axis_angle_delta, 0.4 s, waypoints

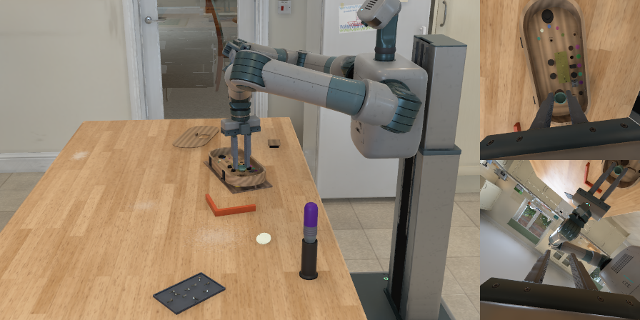R 499 -214 1151, 0 100 0, -87 0 -50, 49. L 506 -80 824, -1 0 -100, -94 -34 1, 32. Base. Camera 563 1777 1562, -3 -93 -36, -100 3 -1

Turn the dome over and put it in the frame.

right position: 0.0 0.0 0.0; rotation: 0.54 -0.03 0.84 0.1
left position: 0.0 -0.2 -1.7; rotation: -0.87 -0.49 0.06 0.2; gripper: 3.0
base: 0.0 0.0 0.0
